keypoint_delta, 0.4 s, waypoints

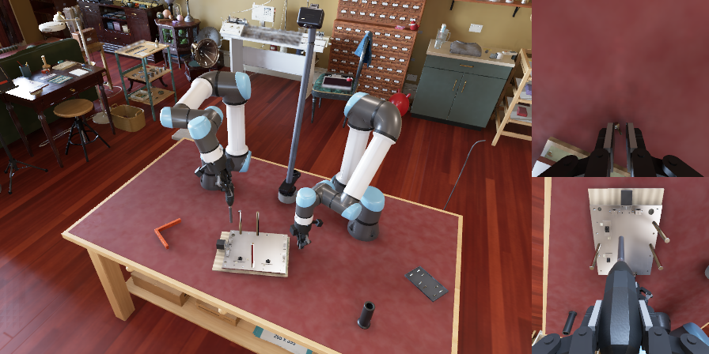R -125 868 1056, 33 94 -4, 9 1 100, 32. L 179 1214 1093, 0 100 0, 39 0 -92, 11. Camera 1252, 1 61 79, 100 -2 0

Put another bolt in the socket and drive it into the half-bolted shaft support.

R500499500500500510499500490 L492500497508500503492501494
